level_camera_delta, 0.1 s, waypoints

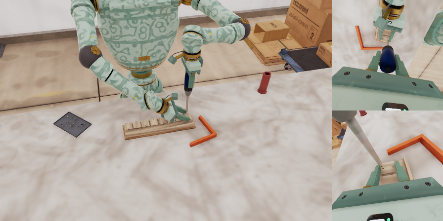R 92 919 938, 79 58 19, 23 0 -97, 40. L 99 737 953, 0 100 0, -23 0 97, 37. Base. Camera 1711, 0 69 73, 100 0 0

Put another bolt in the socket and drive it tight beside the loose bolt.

R500500500500501501461 L499509499500500500490 B500500500
